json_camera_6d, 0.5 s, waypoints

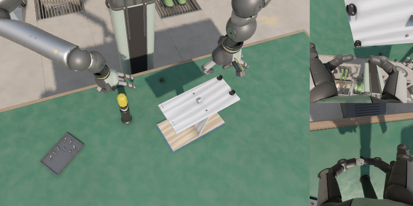R -177 -63 972, 15 34 93, 94 -34 -2, 15, tips 0 -20 129, 23 88 140, 0 13 130, -23 82 143. L 231 -121 803, 0 36 93, -95 29 -11, 35, tips 0 27 129, 23 -102 129, 0 -25 131, -23 -103 129. Base. Camera 1634, 2 -49 -87
{"right": {"position": [-0.177, -0.063, 0.972], "rotation": [-0.304, -0.877, 0.373, 0.942, -0.336, -0.023], "gripper": 0.015, "thumb": [0.000, -0.020, 0.129], "index": [0.023, 0.088, 0.140], "middle": [0.000, 0.013, 0.130], "ring": [-0.023, 0.082, 0.143]}, "left": {"position": [0.231, -0.121, 0.803], "rotation": [0.306, 0.890, -0.339, -0.952, 0.286, -0.109], "gripper": 0.035, "thumb": [0.000, 0.027, 0.129], "index": [0.023, -0.102, 0.129], "middle": [0.000, -0.025, 0.131], "ring": [-0.023, -0.103, 0.129]}, "base": [0.000, 0.000, 0.000]}

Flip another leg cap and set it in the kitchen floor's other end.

{"right": {"position": [-0.146, -0.091, 0.942], "rotation": [0.062, -0.986, 0.152, 0.926, 0.000, -0.379], "gripper": 0.001, "thumb": [0.000, -0.017, 0.127], "index": [0.023, 0.088, 0.141], "middle": [0.000, 0.008, 0.128], "ring": [-0.023, 0.083, 0.143]}, "left": {"position": [0.191, -0.142, 0.796], "rotation": [0.748, 0.659, 0.077, -0.655, 0.752, -0.070], "gripper": 0.035, "thumb": [0.000, 0.027, 0.129], "index": [0.023, -0.102, 0.130], "middle": [0.000, -0.025, 0.131], "ring": [-0.023, -0.102, 0.130]}, "base": [0.000, 0.000, 0.001]}
